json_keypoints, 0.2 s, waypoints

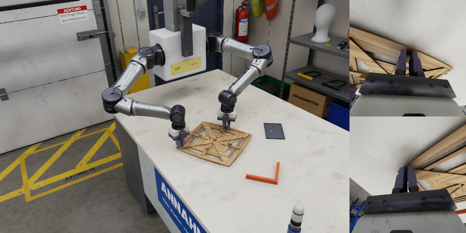R 464 -282 28, 0 1 -100, -2 100 1, 6. L 470 14 26, 0 1 -100, 74 67 0, 11. Base. Camera 1524 -852 896, -77 40 -51, 49 87 -6
{"right": {"points": [464.0, -282.7, 147.8, 464.0, -295.0, 27.7, 463.6, -268.6, 27.9]}, "left": {"points": [470.2, 13.1, 145.7, 481.7, 24.1, 25.8, 458.7, 3.5, 25.7]}, "base": [0.0, 0.0, 0.000]}

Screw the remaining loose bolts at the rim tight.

{"right": {"points": [463.6, -282.9, 147.8, 458.0, -293.6, 27.7, 469.9, -270.3, 28.0]}, "left": {"points": [471.0, 12.6, 145.7, 484.6, 26.0, 25.8, 457.6, 0.5, 25.7]}}
